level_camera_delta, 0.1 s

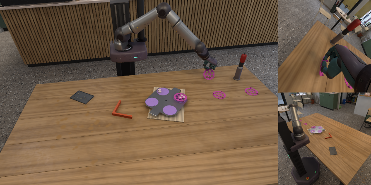R 504 815 1266, 0 100 5, 100 0 1, 0, tips 18 36 106, 19 55 108, 7 44 66, -10 42 59, -22 41 53. Base. Camera 877, -3 62 78, 100 4 0

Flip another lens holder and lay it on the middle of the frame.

R503494496518517499500t500503499i501498498m500500501r500499501l500500501
